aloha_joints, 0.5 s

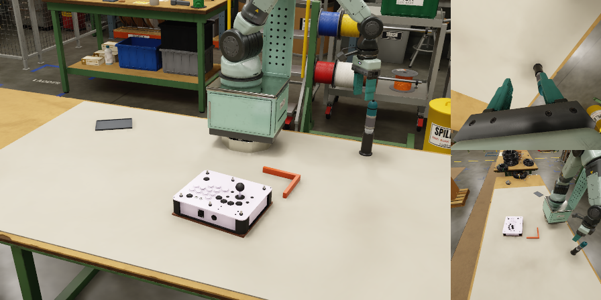R joints -69 27 24 114 -19 41 -24, 18 407 255, 3 4 -100, -78 -62 -5, 58. Camera 1645 509 829, -84 -31 -45, -34 94 0
[-1.204, 0.463, 0.421, 1.989, -0.332, 0.713, -0.411, 0.61]

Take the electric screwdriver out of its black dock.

[-1.279, 0.604, 0.530, 1.858, -0.428, 0.791, -0.535, 0.61]
